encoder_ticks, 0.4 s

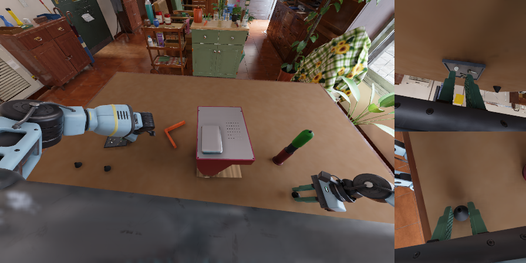R joints 78 85 -99 108 -68 41 -83, 322 -384 24, 4 51 -86, 99 -10 -1, 28. L joints 98 36 -120 77 54 -92 -34, 517 433 35, 1 76 -65, -100 1 0, 19. Torso joints 455. Base. Camera 158 8 603, 60 6 -79, 11 -99 0
2940,3018,920,3277,1273,2513,1103,28,3168,2453,688,2926,2667,1004,1659,19,455,0,0,2048

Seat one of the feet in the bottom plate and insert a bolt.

3012,2955,891,3412,794,2697,1600,25,3161,2449,687,2918,2668,1009,1657,19,457,0,0,2048
